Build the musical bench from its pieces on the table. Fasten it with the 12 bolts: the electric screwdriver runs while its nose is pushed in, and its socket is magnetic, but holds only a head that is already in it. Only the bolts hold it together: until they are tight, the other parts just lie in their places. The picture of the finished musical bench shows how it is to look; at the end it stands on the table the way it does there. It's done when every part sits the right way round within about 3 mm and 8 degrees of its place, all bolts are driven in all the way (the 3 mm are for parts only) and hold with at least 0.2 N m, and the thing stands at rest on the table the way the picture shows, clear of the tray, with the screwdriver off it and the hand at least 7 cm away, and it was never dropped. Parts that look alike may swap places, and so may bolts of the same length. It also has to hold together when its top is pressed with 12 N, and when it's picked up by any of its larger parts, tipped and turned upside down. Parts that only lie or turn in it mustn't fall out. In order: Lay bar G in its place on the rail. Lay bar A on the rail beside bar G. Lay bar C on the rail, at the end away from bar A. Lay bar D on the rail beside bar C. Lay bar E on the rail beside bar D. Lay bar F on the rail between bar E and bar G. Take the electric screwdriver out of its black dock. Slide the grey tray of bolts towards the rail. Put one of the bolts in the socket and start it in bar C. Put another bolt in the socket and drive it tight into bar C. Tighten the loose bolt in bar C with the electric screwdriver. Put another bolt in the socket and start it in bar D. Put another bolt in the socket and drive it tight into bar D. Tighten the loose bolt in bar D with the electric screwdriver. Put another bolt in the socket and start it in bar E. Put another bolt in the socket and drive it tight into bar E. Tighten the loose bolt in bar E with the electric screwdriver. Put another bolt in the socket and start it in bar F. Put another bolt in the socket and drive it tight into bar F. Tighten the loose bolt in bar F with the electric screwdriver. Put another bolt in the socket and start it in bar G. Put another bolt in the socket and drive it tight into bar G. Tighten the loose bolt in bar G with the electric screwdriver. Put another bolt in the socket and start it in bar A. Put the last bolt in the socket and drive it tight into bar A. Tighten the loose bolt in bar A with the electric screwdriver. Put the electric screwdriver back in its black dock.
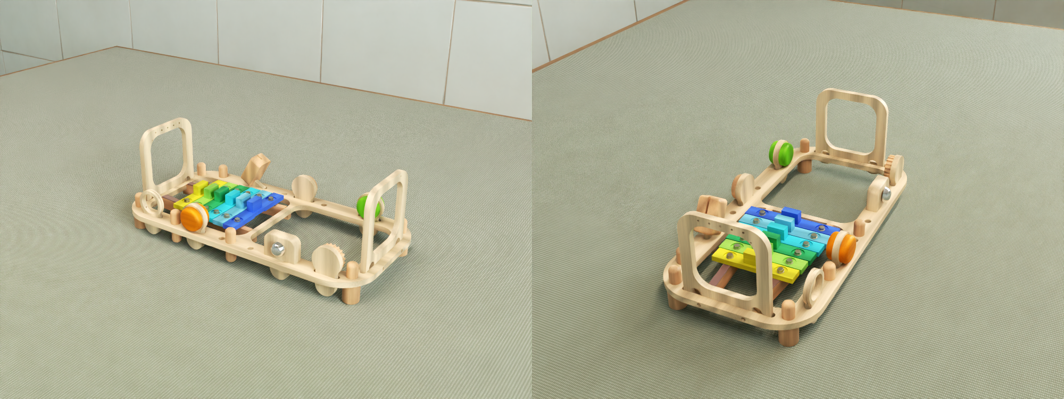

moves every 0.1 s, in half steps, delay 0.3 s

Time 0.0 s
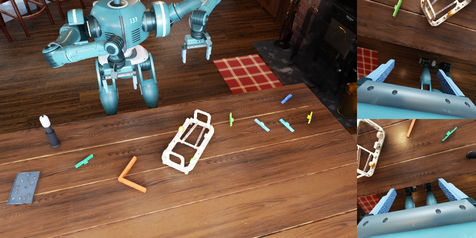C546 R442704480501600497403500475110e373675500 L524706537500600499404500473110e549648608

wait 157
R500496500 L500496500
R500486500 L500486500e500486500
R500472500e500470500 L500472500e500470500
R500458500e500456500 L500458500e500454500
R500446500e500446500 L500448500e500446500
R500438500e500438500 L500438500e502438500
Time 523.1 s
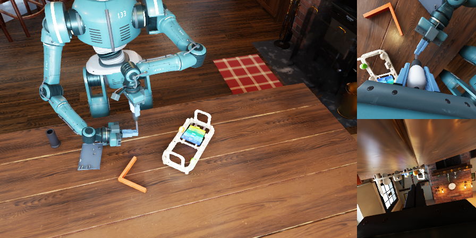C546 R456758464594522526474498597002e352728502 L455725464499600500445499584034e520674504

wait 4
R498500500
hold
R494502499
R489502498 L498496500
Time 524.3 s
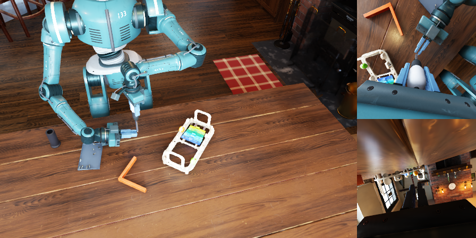C546 R454758463594522526474498597007e351728502 L455725464499600500445500584034e520674504

R456504492489476527500 L546476497
R458508494484464542500 L564478496
R458512494472452554500 L584480494
R458516494461442562500 L597484496
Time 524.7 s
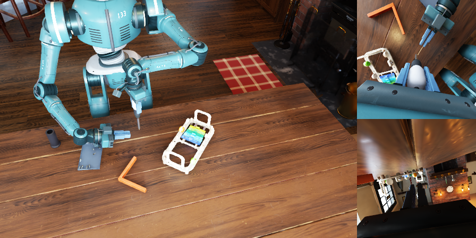C546 R446759462591529530469498595007e346726500 L458720465499600500445500584034e521672505

R457516490451438564500 L603486495500498500500e553482551
R458514484444436560500 L604484492
R458510482442430548500 L607484494
R460506481446426535500 L607486496
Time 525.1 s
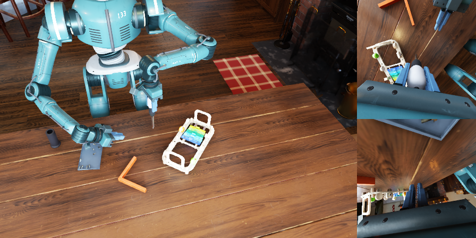C546 R437761460557569546437499578007e346715485 L476717464499600500445499584034e531670513

R464504480455416519500e521460470 L607492496
R466502484467408508500 L606498492
R471502485480408502500 L600506493
R475502486488410500500 L593514495
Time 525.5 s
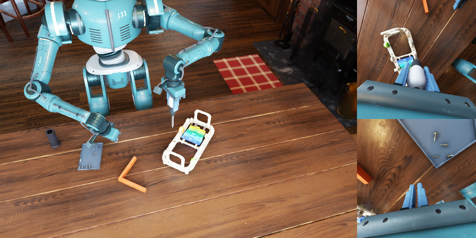C546 R429763457511595528407500537007e354704474 L499714462498600500445499583034e540667524

R477500486491412498500 L574524494500500498500
R477500486491412498500 L558534495
R477500486493412495500e488476490 L536542497
R479500486493412493500 L520546498
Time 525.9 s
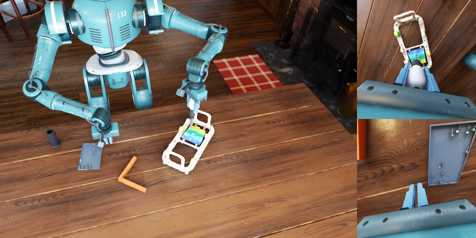C546 R424763454495599515404500471007e356698470 L519716461498600500445499583034e545667532

R481498485495412493500 L508538498
R479500488497412493500 L502526500
R481500487496412491500 L500512500
R482502489498412490500
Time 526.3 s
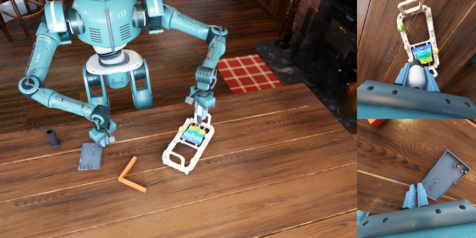C546 R419763452492600505441499420007e353694468 L527726461499600500445500583034e545669534

R484504489500414490500e471480497
R484508491500418492500
R484512491501428494500
R488516492503438493500
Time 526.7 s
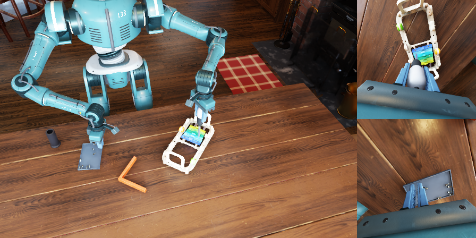C546 R415763450497600500500500400007e348691468 L527728461499600500445500583034e545671534

R491516494503458495500
R493514497502476498500
R498510498500490500500
R498504500500496500500
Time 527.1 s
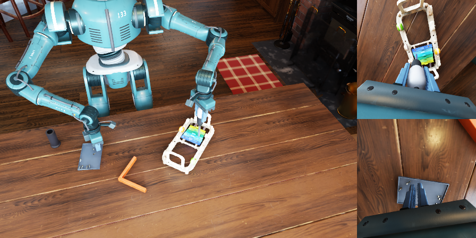C546 R411766448502600501548500412007e343688468 L527728461499600500445500583034e545671534

R500500500
hold
hold
hold
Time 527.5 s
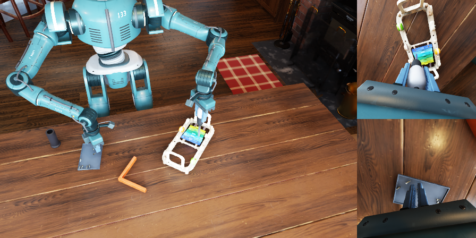C546 R410768448503600502554500416007e343689468 L527728460499600500445500583034e545671534

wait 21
L498500500
L498506500e500494498
L500510500
L502510500
L502510502
L500508500
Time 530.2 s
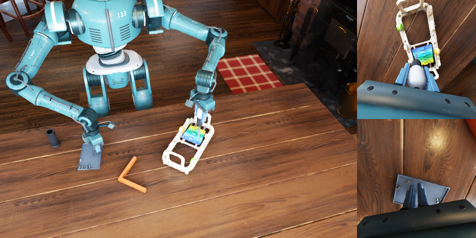C546 R410767448503600502554500416007e343689468 L527729461499600500445500583034e545671534

L500508500
L498508500
L500508500
L500508500
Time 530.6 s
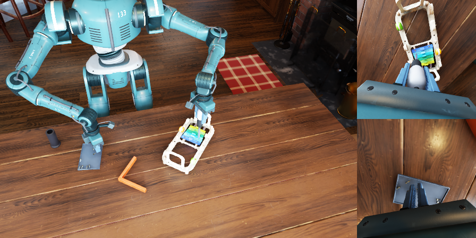C546 R410768448503600502554500416007e343689468 L527731461499600500445500583034e545671534

L500506500
L498506500
L500506500
L500498500
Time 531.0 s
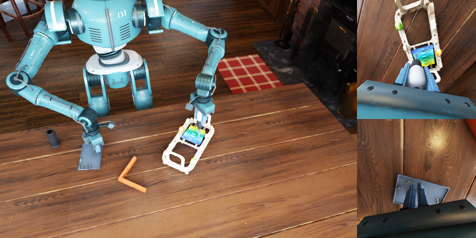C546 R410768448503600502554500416007e343688468 L527733460499600500445500583034e545672534

hold
hold
hold
hold
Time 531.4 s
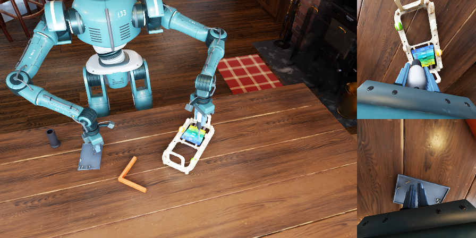C546 R410767448503600502554500416007e343688468 L527734460499600500445500583034e545672534

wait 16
L502500500
L502500502
hold
hold
L500500502
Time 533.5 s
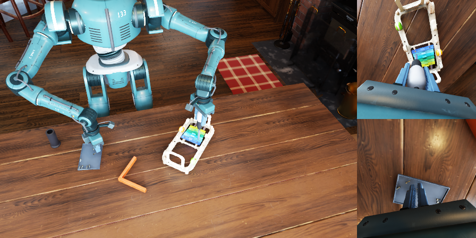C546 R410768448503600502554500416007e343688468 L527734460499600500445500583034e545672534

hold
hold
L498498498
L498496498
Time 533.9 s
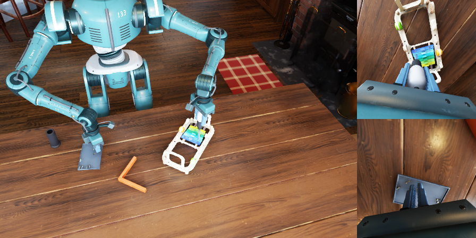C546 R410768448503600502554500416007e343688468 L527734461499600500445500583034e545672534

L500496498
L504496497
L504498499
L502498502
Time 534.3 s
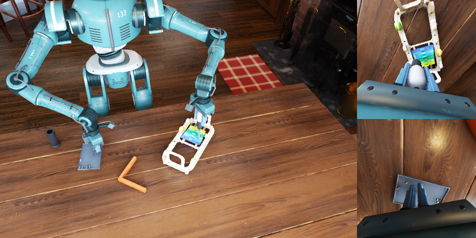C546 R410768448503600502554500416007e343688468 L527734461499600500445500583034e545672534

L501498504
hold
L496500501
L498500498
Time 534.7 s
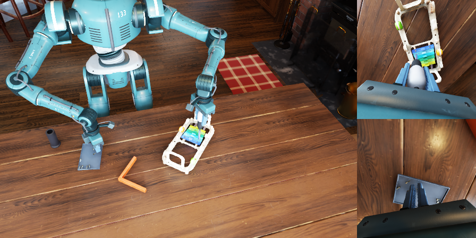C546 R410768448503600502554500416007e343688468 L527734461499600500445500583034e545672534

L498500498
hold
hold
hold
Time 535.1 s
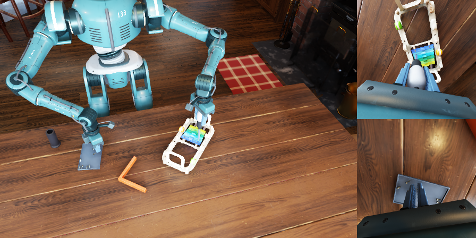C546 R410768448503600502554500416007e343688468 L527734461499600500445500583034e545672534

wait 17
L500500498
hold
L502500498
hold
L500498502
L498498502
L496498503
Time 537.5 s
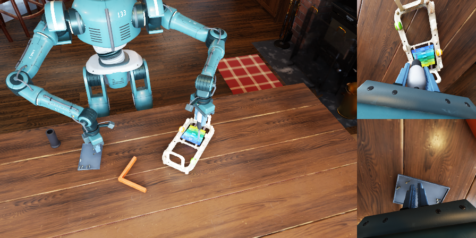C546 R410768448503600502554500416007e343689468 L527734460499600500445500583034e545673534

hold
L498498498
L499498496
L502496498
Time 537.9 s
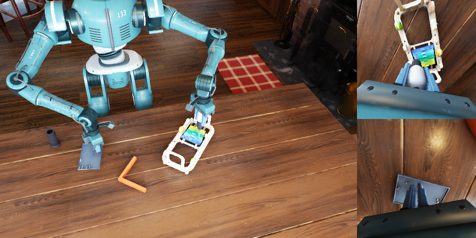C546 R410768448503600502554500416007e343688468 L527734461499600500445500583034e545673534

L504496499
hold
L502498502
L500500502
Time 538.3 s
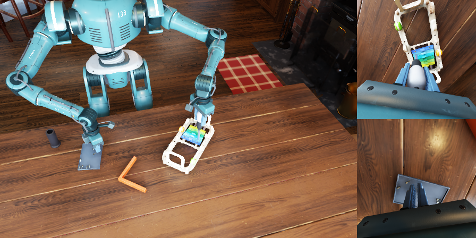C546 R410768448503600502554500416007e343688468 L527734460499600500445500583034e545673534

L498500502
L496500501
L496500501
L496500499
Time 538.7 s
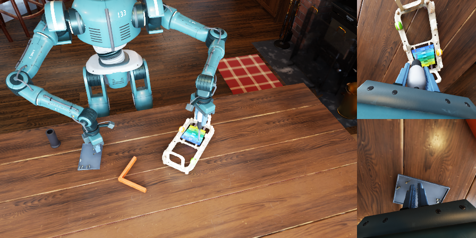C546 R410768448503600502554500416007e343688468 L527734461499600500445500583034e545672534

L499498496
L504498497
hold
L502498502
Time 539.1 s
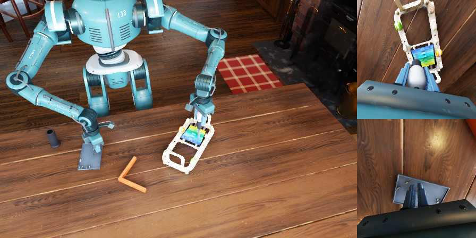C546 R410768448503600502554500416007e343689468 L527734461500600500445500583034e545673534

L501500504
L498500502
hold
hold
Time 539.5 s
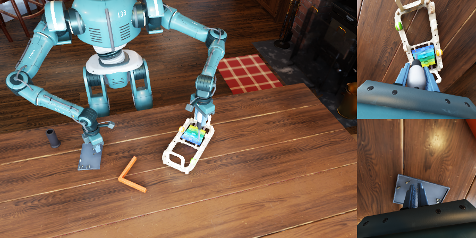C546 R410768448503600502554500416007e343688468 L527734460499600500445500583034e545673534

hold
hold
hold
hold
hold
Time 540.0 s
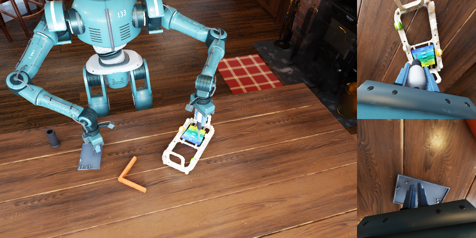C546 R410768448503600502554500416007e343688468 L527734461499600500445500583034e545673534

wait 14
L500500500
L500504500
L500506500
L500504500
L500502500
L500498500
hold
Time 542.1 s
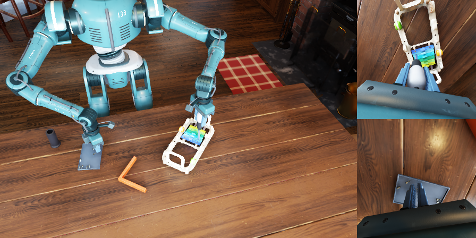C546 R410768448503600502554500416007e343688468 L527735461499600500445500583034e545673534

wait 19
L498500500
hold
L500500500
L500500502
hold
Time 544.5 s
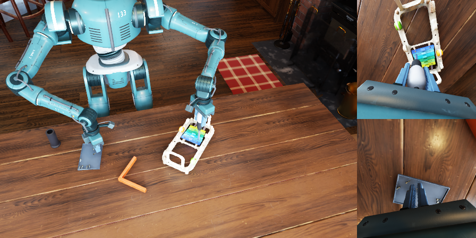C546 R410768448503600502554500416007e343688468 L527735460499600500445500583034e545673534

L498500502
hold
L498498498
hold
L500498498
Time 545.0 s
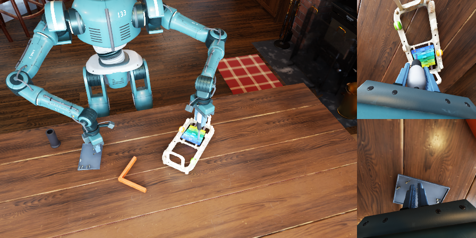C546 R410768448503600502554500416007e343689468 L527735461499600500445500583034e545673534

L502498498
L502498500
L502500502
hold
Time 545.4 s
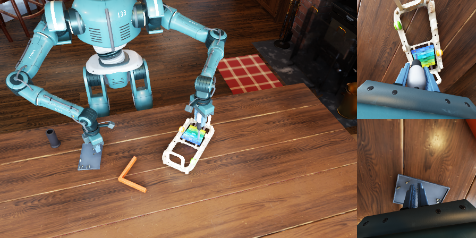C546 R410768448503600502554500416007e343688468 L527735461500600500445500583034e545673534

L500500502
L498500500
L496498499
hold
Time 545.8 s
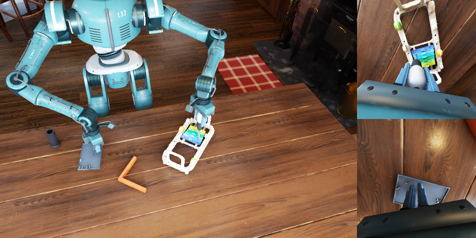C546 R410768448503600502554500416007e343688468 L527735461499600500445500583034e545673534

L499498496
L502498498
L502500500
L502500502
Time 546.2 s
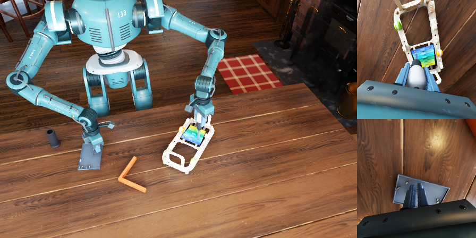C546 R410768448503600502554500416007e343689468 L527735461500600500445500583034e545673534

L500500502
hold
hold
hold
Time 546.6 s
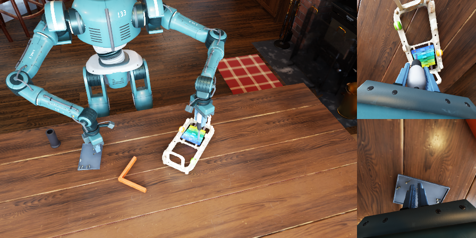C546 R410768448503600502554500416007e343688468 L527735461499600500445499583034e545673534

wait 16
L500506500
L500510500
L500514500
L500514500
hold
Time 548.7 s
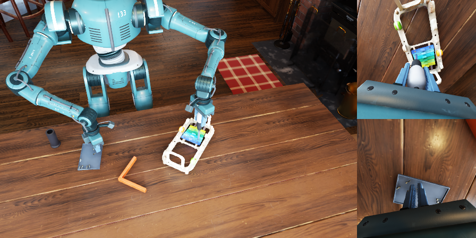C546 R410767448503600502554500416007e343688468 L527736461499600500445500583034e545673534

hold
L502510500
hold
hold
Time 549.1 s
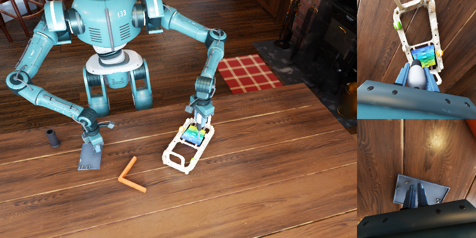C546 R410767448503600502554500416007e343688468 L527736461499600500445500583034e545674534

L500510500
hold
hold
hold
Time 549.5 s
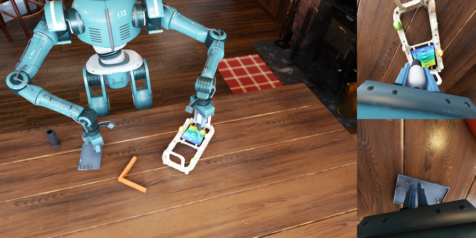C546 R410768448503600502554500416007e343689468 L527736461499600500445500583034e545674534

hold
hold
L500508500
L500502500
